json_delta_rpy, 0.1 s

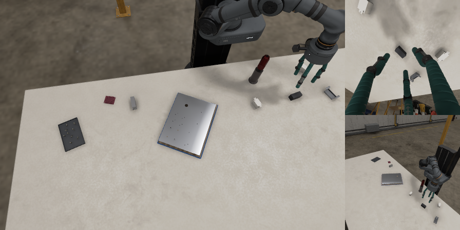R 468 258 122, 17 3 -99, -96 -20 -17, 77. Base. Camera 935 -404 1002, -40 4 -92, 14 99 -2

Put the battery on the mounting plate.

{"arm": {"position": {"x": 0.3, "y": 0.2, "z": -14.4}}}
